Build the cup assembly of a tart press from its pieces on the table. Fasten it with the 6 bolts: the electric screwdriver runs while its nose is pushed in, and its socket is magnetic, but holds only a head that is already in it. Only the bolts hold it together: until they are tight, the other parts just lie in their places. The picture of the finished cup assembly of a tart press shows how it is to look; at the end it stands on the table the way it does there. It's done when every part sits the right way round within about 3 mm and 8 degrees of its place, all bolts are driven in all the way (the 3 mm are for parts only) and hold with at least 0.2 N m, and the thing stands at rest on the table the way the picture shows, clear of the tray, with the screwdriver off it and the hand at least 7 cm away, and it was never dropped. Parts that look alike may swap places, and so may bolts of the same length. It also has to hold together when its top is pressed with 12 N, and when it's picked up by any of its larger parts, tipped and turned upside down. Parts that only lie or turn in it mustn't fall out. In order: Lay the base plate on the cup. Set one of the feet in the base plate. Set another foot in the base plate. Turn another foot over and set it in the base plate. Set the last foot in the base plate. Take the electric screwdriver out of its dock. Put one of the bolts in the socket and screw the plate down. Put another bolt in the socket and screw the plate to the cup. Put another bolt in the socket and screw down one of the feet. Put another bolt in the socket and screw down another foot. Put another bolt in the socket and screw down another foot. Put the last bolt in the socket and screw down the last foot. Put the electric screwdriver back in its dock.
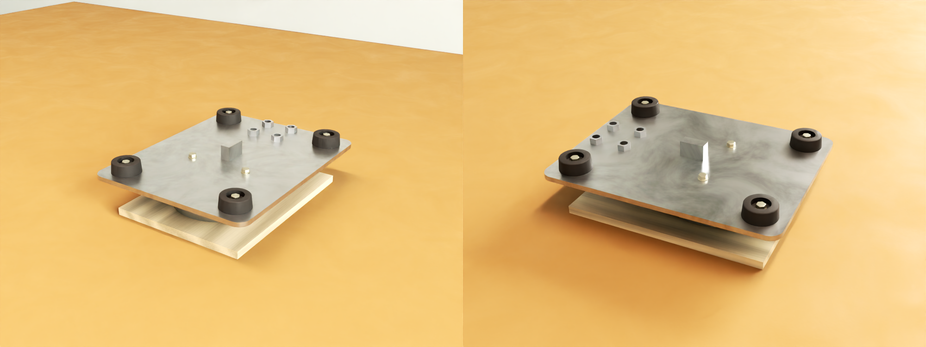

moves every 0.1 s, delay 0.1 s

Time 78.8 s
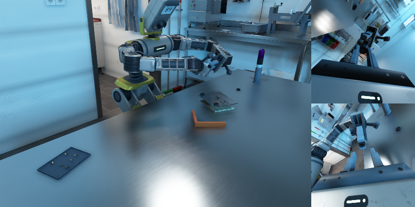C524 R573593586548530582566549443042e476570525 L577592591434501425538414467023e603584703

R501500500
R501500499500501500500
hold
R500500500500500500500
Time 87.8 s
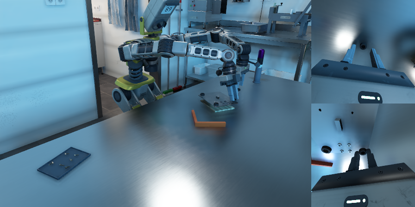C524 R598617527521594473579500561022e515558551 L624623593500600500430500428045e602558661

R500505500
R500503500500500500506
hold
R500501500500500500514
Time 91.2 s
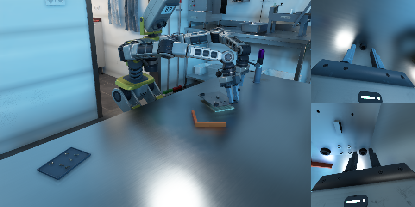C524 R598619527521594473579500561033e515558550 L625625593500600500430500428045e602559661

L500512499500500500492
L500508500
hold
hold
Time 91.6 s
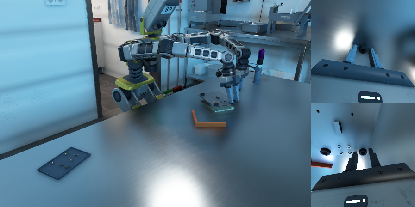C524 R598619527521594473579500561033e515558550 L624629593500600500430500428037e602561660

L500500500500500500480
hold
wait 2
L500500500500500499493
L500500500500500499504
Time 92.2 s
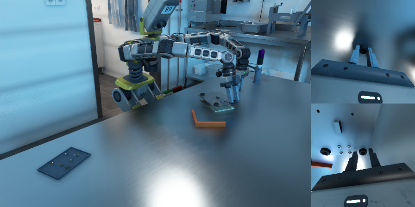C524 R598619527521594473579500561033e515558550 L624629593500600500430500428023e602561660

L500500500500500500500
hold
hold
hold
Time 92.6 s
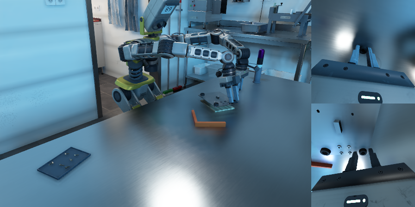C524 R598619527521594473579500561033e515558550 L624629593500600500430500428023e602561660

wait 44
R500499500 L500499500
R500496500 L500495500e499494499
R498491500 L498488498
R494486501 L495478495
R487483501501501500500 L489472491
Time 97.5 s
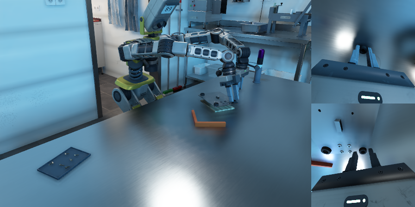C524 R597616527521594473579500561033e514556550 L624625592500600500430500428023e602558660

R477481502501502501500 L483469485500499500500
R467480503502503501500e470473484 L475473479
R457482504503504502500 L469480472500498500500
R450484505503504502500 L464488468
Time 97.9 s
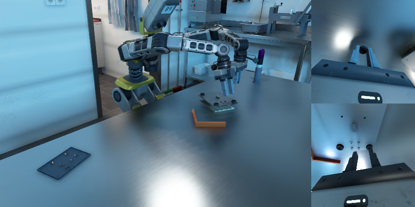C524 R587608528519594474581500558033e502546543 L616613585500600500431500428023e598553654

R448485505503505502500 L461494466500499500500
R447485505504505503500 L461497465500499500500e480496468
R447485505504505503500 L461500465500498500500
R447485505504505503500 L463502468
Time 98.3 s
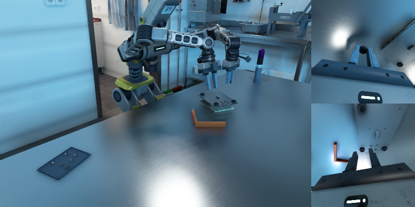C524 R565602530515596477585499553033e482538536 L599611570501600500433501426023e590551640

R447485505504505503500 L469507473
R447485505504505503500e453493495 L477511480499499500500
R447485506504505502500 L486513487
R450485506503505502500 L493511494
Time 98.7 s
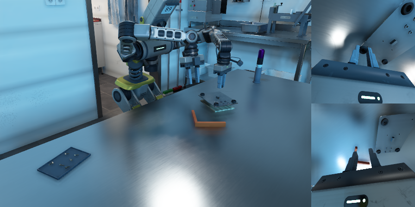C524 R542595532511598481589499547033e462536533 L587614560500600500434500425023e584554631

R455487505503505503500 L497508498
R464490504 L500504500
R474493503501502501500
R484495501501501501500
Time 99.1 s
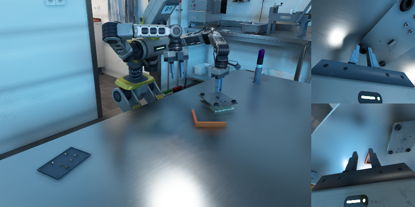C524 R525590534508598483591499542033e448538533 L586617559501600500434500425023e584555631

R493498500 L500500500
hold
hold
hold
hold
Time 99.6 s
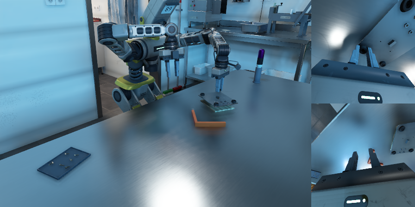C524 R522589534507598484591500541033e447538533 L586617559501600500434500425023e584555631

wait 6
L500502500
L499503500
L499505500
L499505500
L500505500
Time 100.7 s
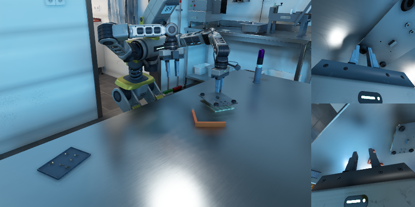C524 R522589534507598484591500541033e447538533 L586619559500600500434500425023e584556631

L500503500500500500505
hold
L500500500500500500514
L500500500500500500508
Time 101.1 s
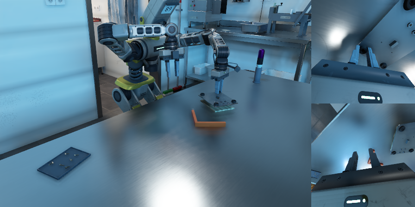C524 R522589534507598484591500541033e447538533 L586620559500600500434500425035e584557631

hold
hold
L500500500500500500503
hold
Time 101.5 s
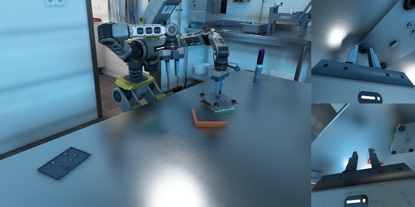C524 R522589534507598484591500541033e447538533 L586620559500600500434500425031e584557631

hold
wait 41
L500498500
L501494500
L503489502
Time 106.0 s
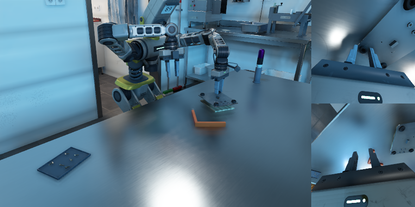C524 R522589534507598484591500541033e447538533 L586619559500600500434500425034e584556631

L505485506500499499537
L510481512500497498500
L517478518500496497500
L525477525499494496500
